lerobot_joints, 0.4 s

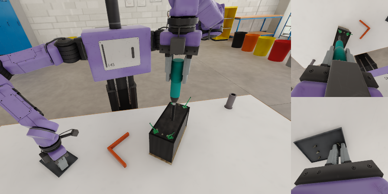R joints 79 78 69 115 -90 -75 118, 404 -361 779, 4 -5 -100, 81 59 0, 13. L joints 109 27 97 83 -24 -136 69, 517 95 1161, 1 0 -100, -65 -76 0, 37. Torso joints 758. Base. Camera 824 -102 1334, -79 25 -56, 33 94 -4
{"right_j1.pos": 79.2, "right_j2.pos": 77.7, "right_j3.pos": 69.3, "right_j4.pos": 114.8, "right_j5.pos": -90.0, "right_j6.pos": -75.0, "right_j7.pos": 117.9, "right_grip.pos": 14, "left_j1.pos": 108.7, "left_j2.pos": 27.3, "left_j3.pos": 97.0, "left_j4.pos": 82.8, "left_j5.pos": -24.5, "left_j6.pos": -135.8, "left_j7.pos": 69.0, "left_grip.pos": 39, "t1.pos": 757.8, "forward.pos": 0.0, "left.pos": 0.0, "turn_left.pos": 0.0}

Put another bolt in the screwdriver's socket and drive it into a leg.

{"right_j1.pos": 78.8, "right_j2.pos": 77.1, "right_j3.pos": 68.9, "right_j4.pos": 113.8, "right_j5.pos": -90.4, "right_j6.pos": -73.9, "right_j7.pos": 117.6, "right_grip.pos": 2, "left_j1.pos": 108.8, "left_j2.pos": 27.1, "left_j3.pos": 97.0, "left_j4.pos": 82.5, "left_j5.pos": -24.3, "left_j6.pos": -135.9, "left_j7.pos": 69.1, "left_grip.pos": 0, "t1.pos": 757.8, "forward.pos": 0.0, "left.pos": 0.0, "turn_left.pos": 0.0}
